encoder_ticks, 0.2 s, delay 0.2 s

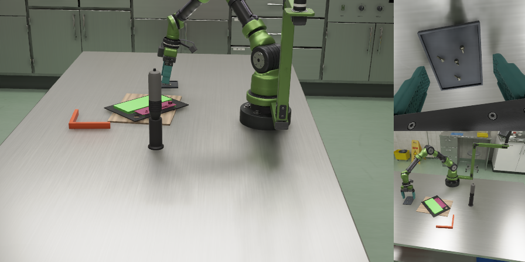R joints 51 43 5 87 -7 53 -73, 367 -356 38, 18 2 -98, -11 99 0, 89. Camera 156 1829 712, 4 -92 -38, -100 -4 1
2629,2532,2104,3033,1971,2647,1217,89

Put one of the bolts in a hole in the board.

2707,2476,2141,3126,2115,2575,1080,45
